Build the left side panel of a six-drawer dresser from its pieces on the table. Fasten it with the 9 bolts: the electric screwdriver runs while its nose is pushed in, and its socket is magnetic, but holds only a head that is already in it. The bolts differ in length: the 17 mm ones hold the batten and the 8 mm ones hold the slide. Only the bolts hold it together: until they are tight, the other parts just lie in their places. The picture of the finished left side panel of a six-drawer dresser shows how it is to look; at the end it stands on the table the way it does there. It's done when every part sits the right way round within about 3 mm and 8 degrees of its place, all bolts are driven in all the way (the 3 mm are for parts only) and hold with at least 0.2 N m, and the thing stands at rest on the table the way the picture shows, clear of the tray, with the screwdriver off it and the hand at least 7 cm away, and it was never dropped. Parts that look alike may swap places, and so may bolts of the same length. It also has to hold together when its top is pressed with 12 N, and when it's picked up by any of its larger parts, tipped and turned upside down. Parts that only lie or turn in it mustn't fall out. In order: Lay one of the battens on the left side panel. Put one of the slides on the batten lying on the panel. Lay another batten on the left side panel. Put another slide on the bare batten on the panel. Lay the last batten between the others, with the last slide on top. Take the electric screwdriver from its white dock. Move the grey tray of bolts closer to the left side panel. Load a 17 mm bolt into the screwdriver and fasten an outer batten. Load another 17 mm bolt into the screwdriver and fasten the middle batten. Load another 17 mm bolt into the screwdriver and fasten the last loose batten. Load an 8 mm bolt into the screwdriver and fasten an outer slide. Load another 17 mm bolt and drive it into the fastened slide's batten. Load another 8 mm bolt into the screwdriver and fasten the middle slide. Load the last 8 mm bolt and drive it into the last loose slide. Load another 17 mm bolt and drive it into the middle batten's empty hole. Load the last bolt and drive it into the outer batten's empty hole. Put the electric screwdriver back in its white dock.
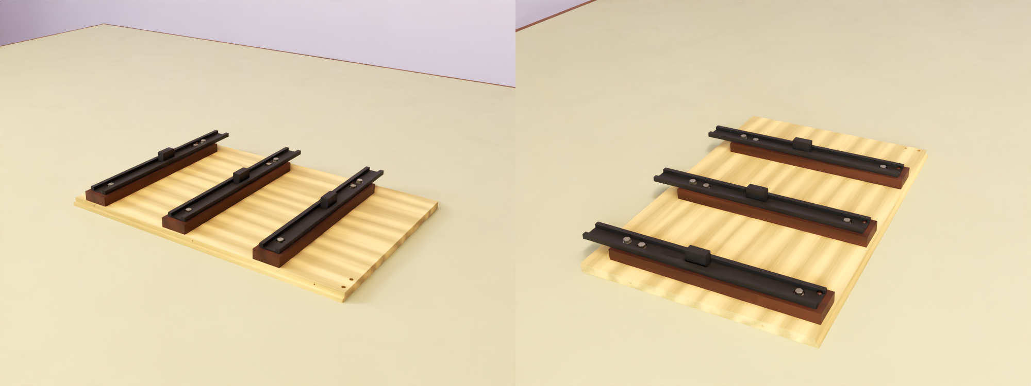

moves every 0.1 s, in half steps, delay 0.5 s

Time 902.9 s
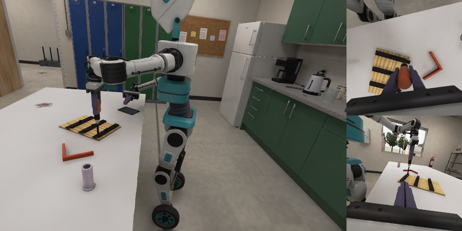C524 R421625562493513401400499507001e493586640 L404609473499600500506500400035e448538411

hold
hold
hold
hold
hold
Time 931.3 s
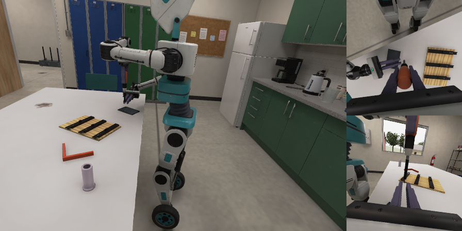C524 R421625567496516401400505505013e492584642 L420586559499600500486500401035e420528486

R525512512553500457500e465458509 L494512437
R523514513557506460500 L495508438
R522512514561512465500 L498506439
R523518513562518471500 L498514439
R517514515562524481503 L496510440
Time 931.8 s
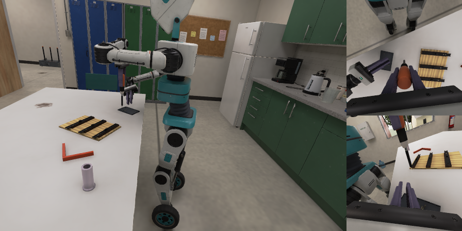C524 R428627570522544413411546501013e483574646 L419589545499600500486500401035e419531472

R516514516559530487500 L500512438
R516514516555536492500 L500512438
R514514514554540498500 L498514436
R514516514551544505503 L498514443
R514516514547548512495 L498514453
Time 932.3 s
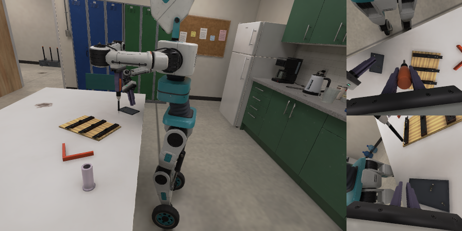C524 R434632573534576444432561542013e475563648 L418592528499600500486500401035e421532455

R514518514542550516500 L497516466497500499500
R512520514535550520500 L497520481
R509522511525542519500 L496520491
R508526509516530513500 L499518498
R506526506509518506500 L498514501
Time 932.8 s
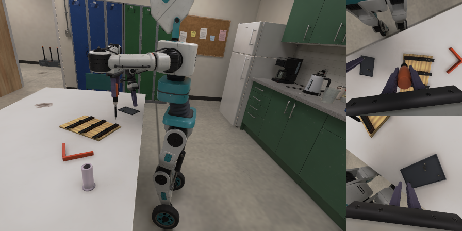C524 R437636577520595478458529586016e471557649 L418596511499600501486500401035e426534438

R504522502 L498508501
R503514501 L500502500
L501500502
hold
hold
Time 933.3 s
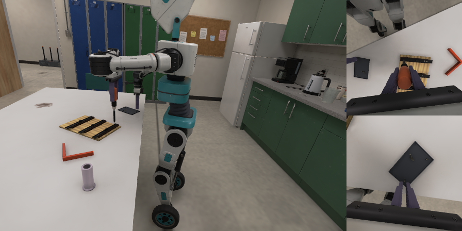C524 R440642581501600499491501600011e472559648 L417602507500600499486499401035e429537434

hold
hold
hold
hold
hold
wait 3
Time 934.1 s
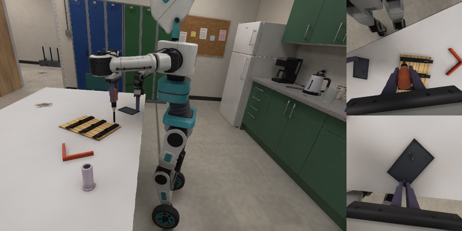C524 R441644581501600499492501600011e472561647 L417603508500600499486499401035e429538434

hold
hold
hold
hold
hold
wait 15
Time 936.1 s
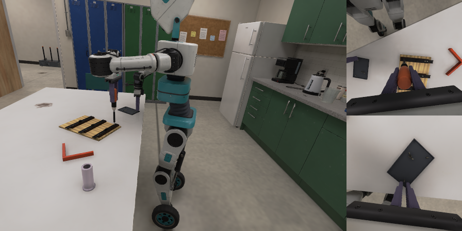C524 R441644581501600499492501600011e472561647 L417603508500600499486499401035e429538434

hold
hold
hold
hold
hold
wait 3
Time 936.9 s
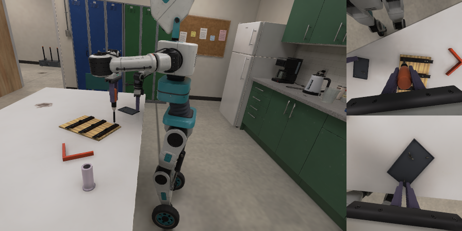C524 R441644581501600499492501600011e472561647 L417603508500600499486499401035e429538434

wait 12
R498500501
R487504499
R472508494
R474512493
R488512496
R499512498
R500510500
R500508500
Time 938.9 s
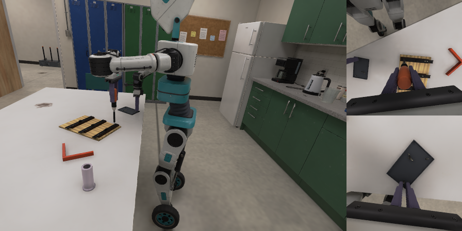C524 R438645580501600499492501600011e471561646 L417603508499600499486499401035e429538434

R500504500501500502488
hold
hold
hold
hold
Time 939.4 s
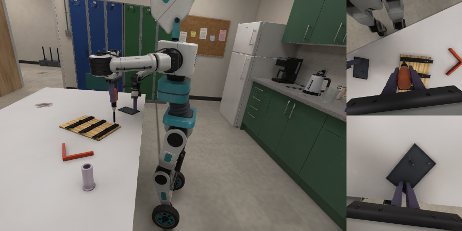C524 R436648580501600499492501600011e470563644 L417603508500600499486499401035e429538434

R498498501
R498490501
R483488499
R466494499
R470504498
R487512499498500501515
R497512499498500501506
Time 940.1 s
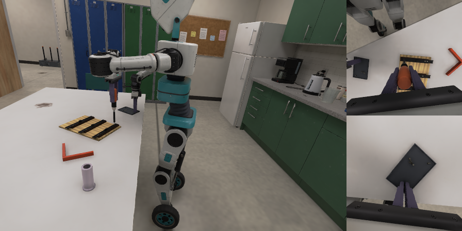C524 R436648580500600500492500600006e470563644 L417603508500600499486499401035e429538434

hold
hold
R499504503
R501500502
R503494501
